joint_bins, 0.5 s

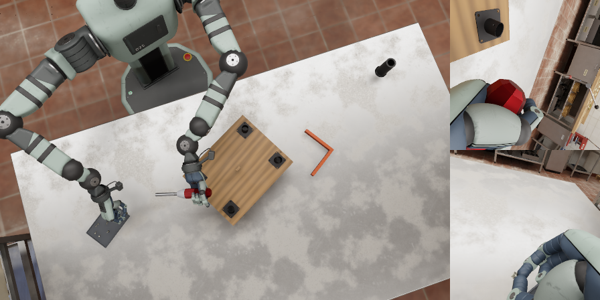R joints 127 72 33 105 30 23 -10, 549 -400 98, 35 39 -85, 70 -71 -4, 0, tips 15 33 90, 16 44 92, 6 37 56, -8 35 50. L joints 87 -1 83 67 7 46 83, 686 -157 270, 76 -50 42, -51 -5 86, 0, tips 30 -54 86, 16 -29 61, 5 -28 60, -7 -25 56. Torso joints 672. Base. Camera 725 -89 1418, -13 8 -99, 55 83 0

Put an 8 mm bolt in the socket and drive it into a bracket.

147 109 150 156 169 130 174 0 128 128 128 128 128 128 128 128 128 128 128 128 124 122 134 123 131 128 133 0 128 128 128 128 128 128 128 128 128 128 128 128 126 128 128 128
